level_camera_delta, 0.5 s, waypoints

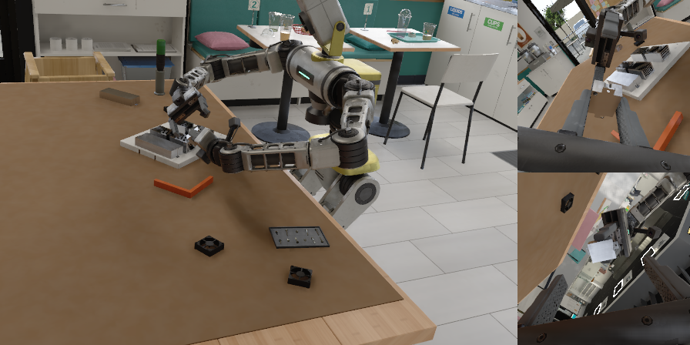R -136 604 1520, 26 12 -96, 71 -70 10, 99. L -106 619 1438, -49 14 86, 65 71 26, 33. Base. Camera 818, 5 44 90, 99 -11 0

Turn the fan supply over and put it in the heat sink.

R501501498500500500500 L498498504502501500490 B500500500
